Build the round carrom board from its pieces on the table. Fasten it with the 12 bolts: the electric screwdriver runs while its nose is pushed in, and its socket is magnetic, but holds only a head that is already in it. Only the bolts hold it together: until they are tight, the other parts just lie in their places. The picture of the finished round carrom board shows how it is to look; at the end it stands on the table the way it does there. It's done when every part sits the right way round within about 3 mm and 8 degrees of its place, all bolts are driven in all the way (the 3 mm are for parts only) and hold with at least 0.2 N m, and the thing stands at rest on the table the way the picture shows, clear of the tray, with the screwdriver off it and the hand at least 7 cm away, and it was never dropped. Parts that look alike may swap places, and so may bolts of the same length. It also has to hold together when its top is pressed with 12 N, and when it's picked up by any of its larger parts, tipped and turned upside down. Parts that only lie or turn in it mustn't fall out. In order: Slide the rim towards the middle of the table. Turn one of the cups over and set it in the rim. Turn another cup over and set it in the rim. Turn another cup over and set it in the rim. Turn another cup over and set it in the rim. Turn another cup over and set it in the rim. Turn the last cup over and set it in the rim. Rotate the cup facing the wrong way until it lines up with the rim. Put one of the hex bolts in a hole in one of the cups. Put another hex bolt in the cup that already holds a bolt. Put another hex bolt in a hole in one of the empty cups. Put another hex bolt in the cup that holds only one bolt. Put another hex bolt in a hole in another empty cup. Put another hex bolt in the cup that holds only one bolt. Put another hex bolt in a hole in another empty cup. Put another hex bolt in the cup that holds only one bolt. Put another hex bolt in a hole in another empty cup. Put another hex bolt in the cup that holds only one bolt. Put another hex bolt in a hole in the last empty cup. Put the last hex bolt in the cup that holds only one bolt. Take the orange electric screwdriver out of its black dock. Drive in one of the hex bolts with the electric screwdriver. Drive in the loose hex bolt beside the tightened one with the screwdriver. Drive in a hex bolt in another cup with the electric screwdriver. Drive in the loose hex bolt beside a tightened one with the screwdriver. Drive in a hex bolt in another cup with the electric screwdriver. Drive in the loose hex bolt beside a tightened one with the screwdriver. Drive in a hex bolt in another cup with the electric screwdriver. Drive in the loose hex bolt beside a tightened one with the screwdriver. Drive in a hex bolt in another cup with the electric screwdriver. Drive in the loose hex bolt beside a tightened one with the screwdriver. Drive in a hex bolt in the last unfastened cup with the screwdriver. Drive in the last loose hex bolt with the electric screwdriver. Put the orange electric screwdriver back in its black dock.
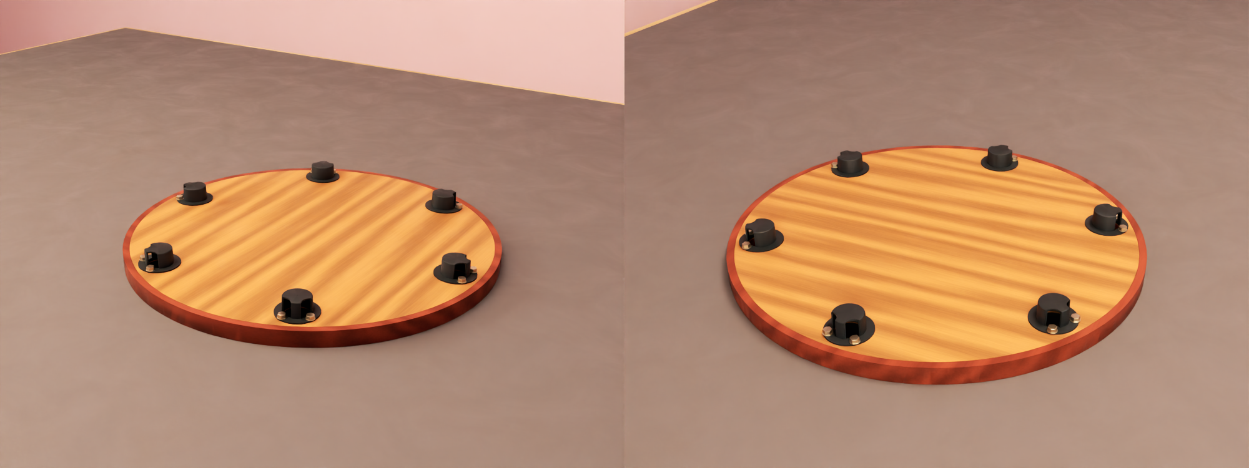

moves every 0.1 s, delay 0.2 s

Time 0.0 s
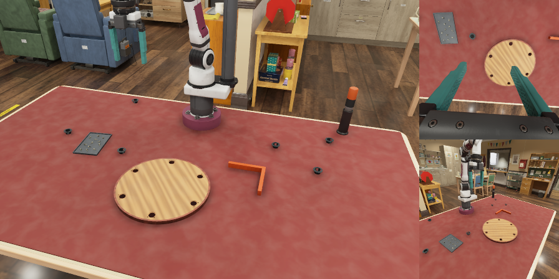C533 R441591497501600500596499473080

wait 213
R500498500
R500494499
R500486496
R501481491499500500500
R503483480497500501500
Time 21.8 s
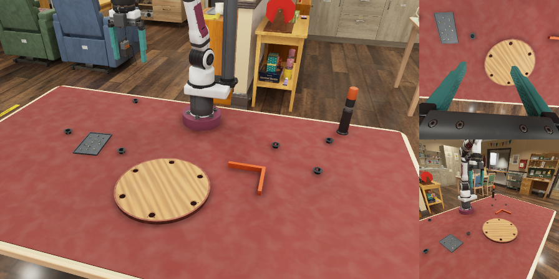C533 R441588497501600500596499473080

R505491470496500501500
R507507460495500501500
R509522454494500501500
R509530450493500501500
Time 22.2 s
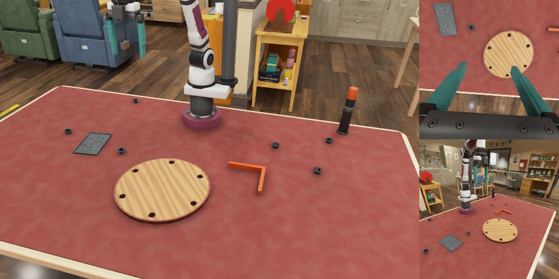C533 R443585485499600496596499473080

R510532448493500501500
R510532448493499502500
R510532449492499502500
R510531449492500501500
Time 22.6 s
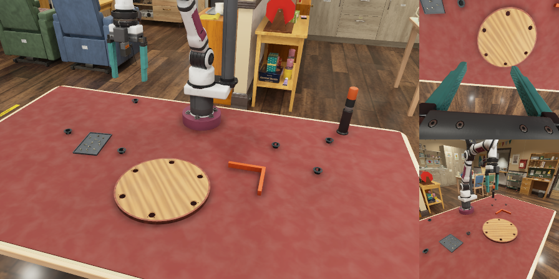C533 R446598465497599489596500473080

R511531449492500501500
R510532448492500502500
R509532448492500502500
R509532448492499501500
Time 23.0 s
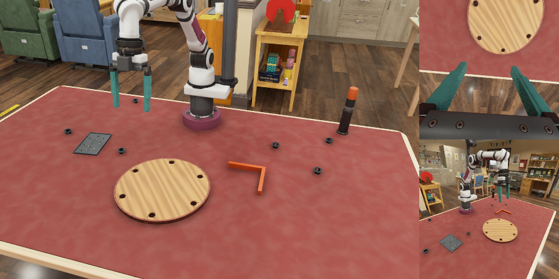C533 R450611444495598480596500474080

R509533449492499501500
R508534452493500501500
R507534457493500501500
R505532467494500501500
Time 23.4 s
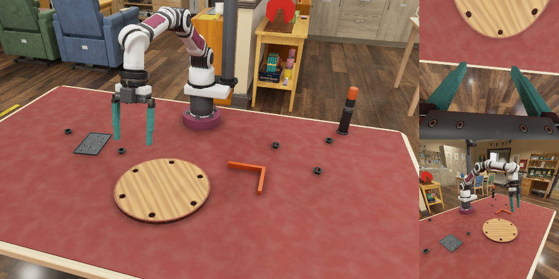C533 R453624424493596472597499474080

R504531477
R502530487
R500531494498500500500
R499532498
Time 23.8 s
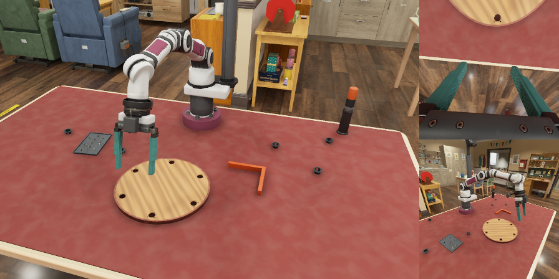C533 R455637414492595468597499474080

R499532500
R499531501
R500531501
R500531500
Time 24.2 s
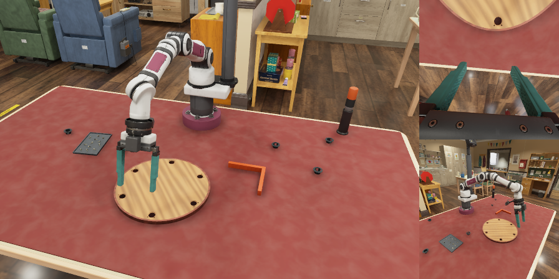C533 R454650414493594467597499474080

R500531499
R499531500
R499531500
R499531501
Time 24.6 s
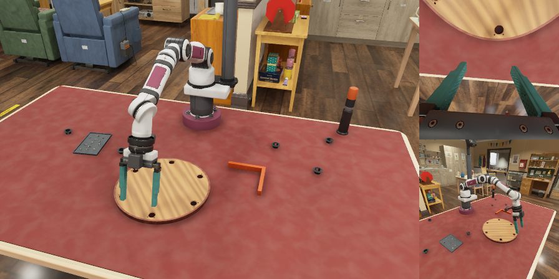C533 R454663414492594467597499475080

R499529501
R500523500
R500516499
R500508500
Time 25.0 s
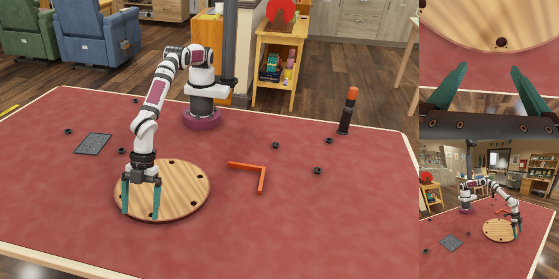C533 R454675414493594467597499474080

R500503500
hold
hold
hold
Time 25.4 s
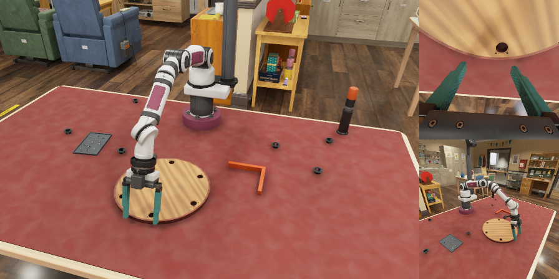C533 R454677414492594467597499474080

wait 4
R500501500
R501504500
R501507500
R501508500
R500508500
R500506500
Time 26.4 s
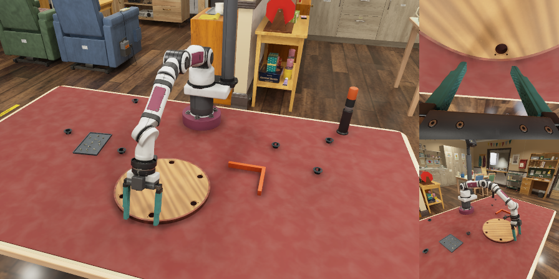C533 R454679414492594467597499474080

R500504500
R500502500
R500501501
R500501503
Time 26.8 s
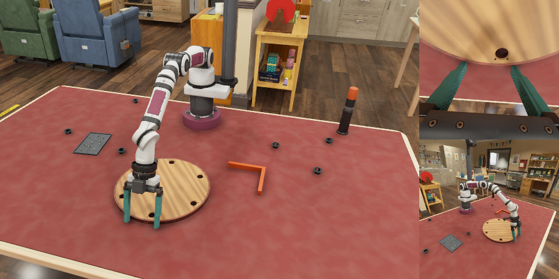C533 R454681414492594467597499474080

R501500505
R502500508
R503500511
R504500514
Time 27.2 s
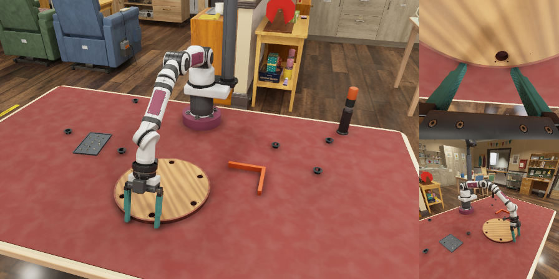C533 R455682415492594467597499475080

R504500516
R505501517
R505502517
R504502517
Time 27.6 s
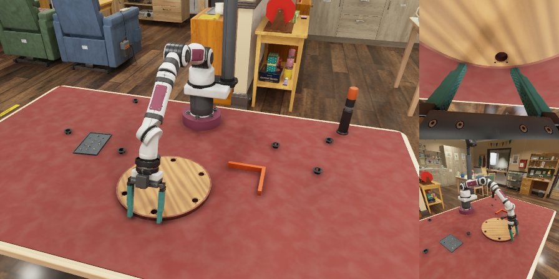C533 R456681420492594466597499475080

R503502517
R502501515
R502501512
R502501508
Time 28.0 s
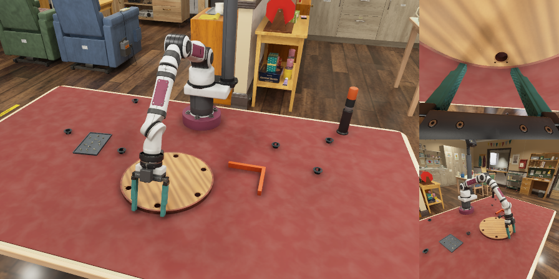C533 R458682427492594466597499474080

R502501506
hold
hold
R500499498
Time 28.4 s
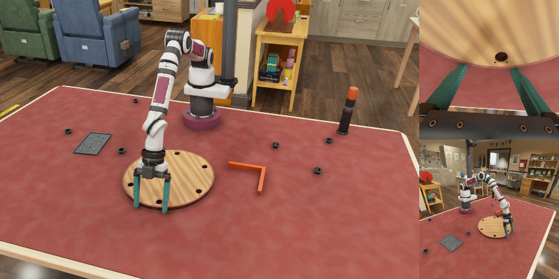C533 R458681429492594466597499474080

R500499497
hold
hold
hold
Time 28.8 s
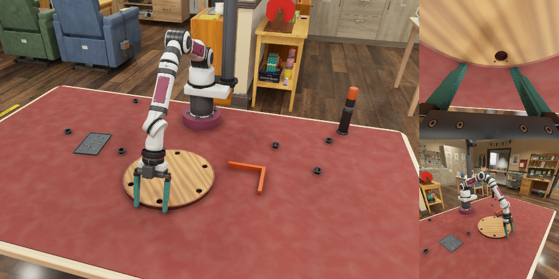C533 R458681429493594467597499474080

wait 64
R500499500
R500496499
R500491500
R499482502500501501500
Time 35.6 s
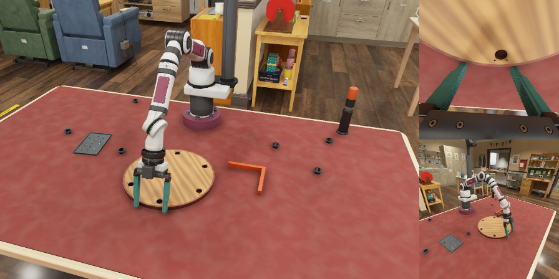C533 R458681429493594467597499475080

R497475506499504502495
R493474513498508503500
R489480521498512504489
R486488528498516505500
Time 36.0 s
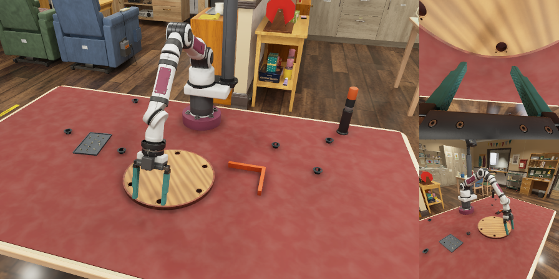C533 R457672431488593466595501469075

R484495532497518506495
R483499533497519507500
R483501532497519507494
R484500531497519507500
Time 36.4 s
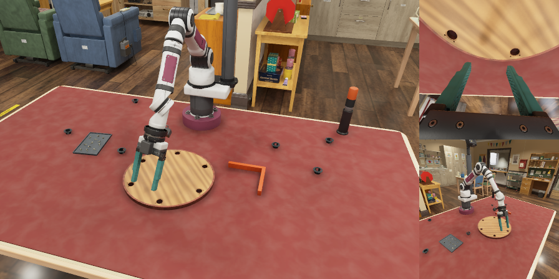C533 R452668442475591466587505450064

R485500531497519506495
R484500531497519507500
R484500531497519507495
R484500531496519507500
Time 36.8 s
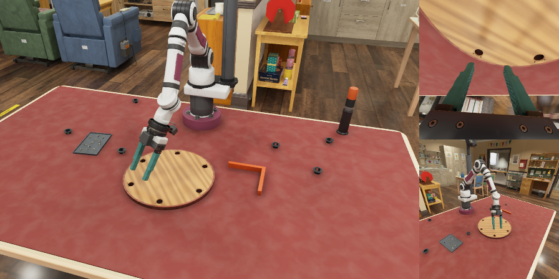C533 R445668455459586470570509429053

R484501532496519507500
R483501533497519507500
R483500532497519507500
R482500532497519507500
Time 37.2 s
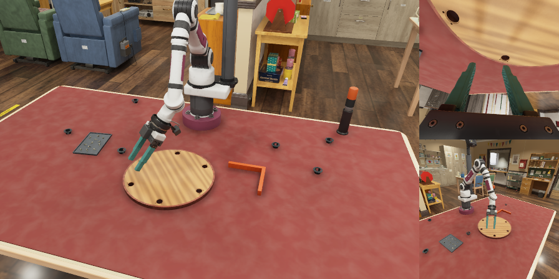C533 R438668470443579480545510411048

R483501531497519507500
R483501531497519507500
R484501532497519506500
R483501532497519506500
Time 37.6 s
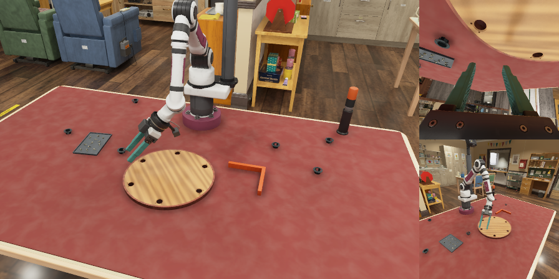C533 R432668481433574491523509403048

R483501533497519507500
R484502533497519507500
R485504531497518507500
R487511527498516506500
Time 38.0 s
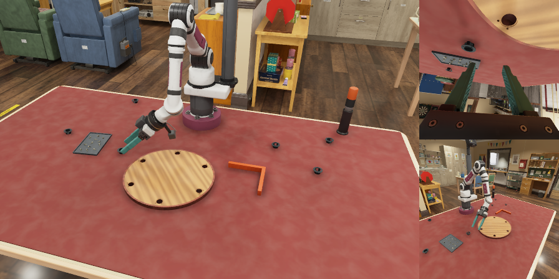C533 R425668495426567506496505400048

R489518522498513504500
R493520514499508502500
R497516507499504501500
R499509502
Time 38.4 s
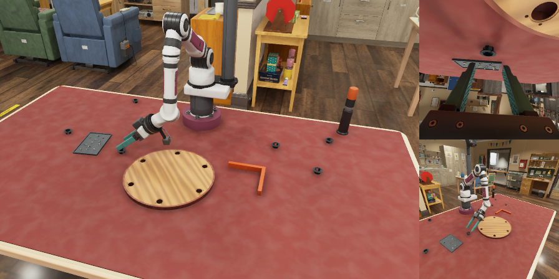C533 R420673505424562520475500403048

hold
hold
hold
hold
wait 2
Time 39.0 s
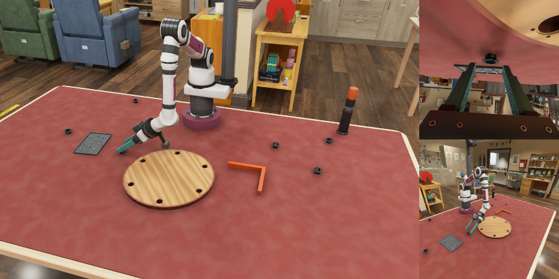C533 R420676506424562521473500404048

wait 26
R500502500
R499505500
R499507500
R500507500
R500506500
R500506500
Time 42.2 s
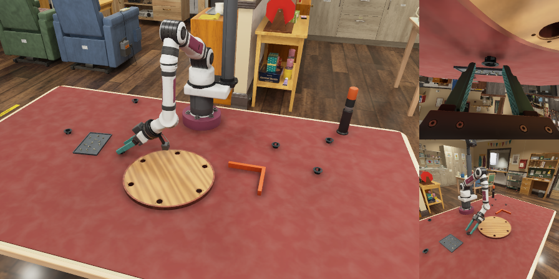C533 R420678506424562521473500404048

R500505500
hold
R500501499
R500501500500500500497
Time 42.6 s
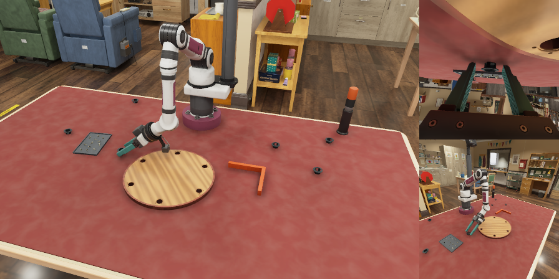C533 R420681506424562521473500404048

R500500500500500500496
R500500500500500500497
hold
R500500500500500500497
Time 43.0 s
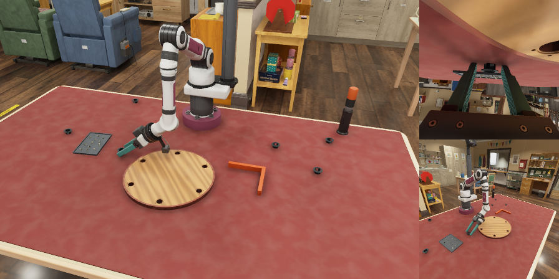C533 R420681506424562521473500404042

hold
R500500500500500500497
hold
R500500500500500500497
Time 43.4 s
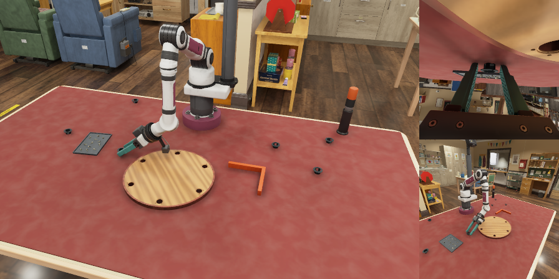C533 R420681506424562521473500404036

hold
R500500500500500500497
hold
hold
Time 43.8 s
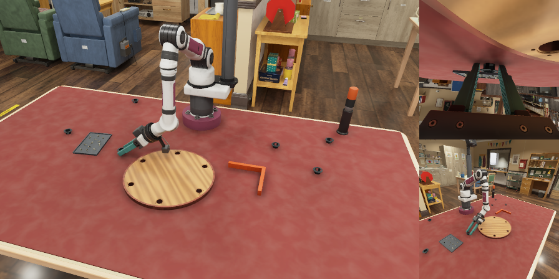C533 R420681506424562521473500404032

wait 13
R500498500
R500494500
R500487500501499500500
R499478500502499499500
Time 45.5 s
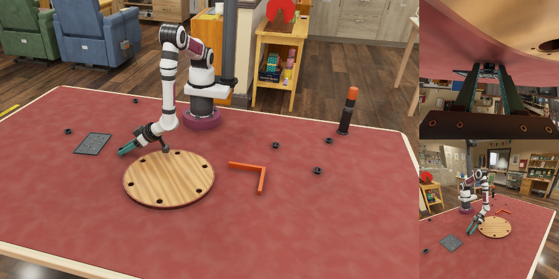C533 R420680506424562521473500404032

R500476502504497496500
R500481503507494493500
R500488503510492491500
R500495503512492489500
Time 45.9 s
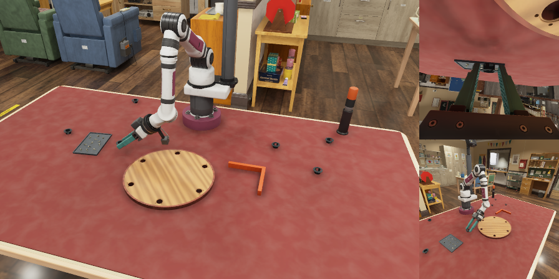C533 R420671507427565520478506403032

R501499503512491488500
R501501503512491488500
R501501504512491488500
R501500504513491488500
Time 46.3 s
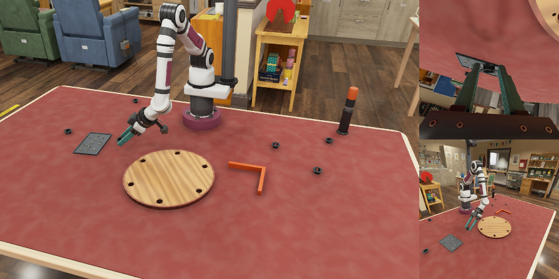C533 R420671508436573523494525403032

R501499504513490488500
R501500504512490488500
R500500504512491488500
R500500503512491488500
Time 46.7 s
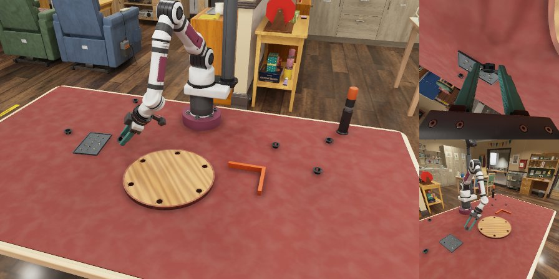C533 R420671510446579528513541410032

R501500503513490488500
R501500503513490488500
R501500504512490488500
R501500504512490488500
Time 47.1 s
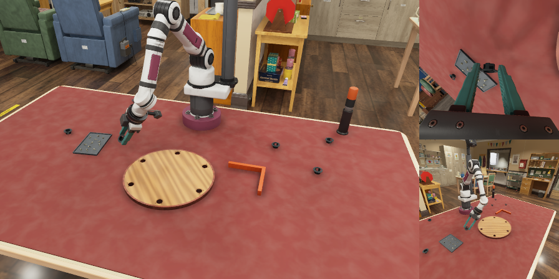C533 R421671511456582536532552421032

R501500504512490488500
R501500503513490488500
R500500504513490488500
R500500504512491488500
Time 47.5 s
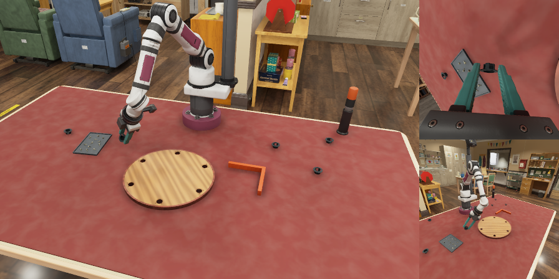C533 R422671512466583545552556436032

R501500504512491488500
R501500503512490489500
R500500504513490489500
R500500504512490488500
